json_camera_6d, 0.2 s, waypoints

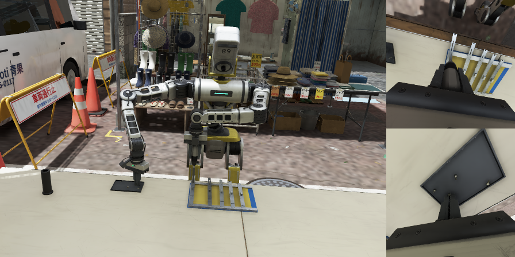R -278 271 1638, -4 93 36, -88 -21 43, 2. L 7 135 1620, -5 93 35, 100 6 -3, 30. Base. Camera 1608, 5 -94 -34
{"right": {"position": [-0.278, 0.271, 1.638], "rotation": [-0.478, 0.298, -0.826, -0.877, -0.210, 0.432], "gripper": 0.002}, "left": {"position": [0.007, 0.135, 1.620], "rotation": [0.052, -0.351, 0.935, 0.997, 0.064, -0.031], "gripper": 0.030}, "base": [0.000, 0.000, 0.000]}

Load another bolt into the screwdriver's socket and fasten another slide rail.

{"right": {"position": [-0.278, 0.271, 1.639], "rotation": [-0.478, 0.299, -0.826, -0.877, -0.209, 0.432], "gripper": 0.000}, "left": {"position": [0.007, 0.137, 1.621], "rotation": [0.052, -0.351, 0.935, 0.997, 0.065, -0.031], "gripper": 0.000}, "base": [0.000, 0.000, 0.000]}
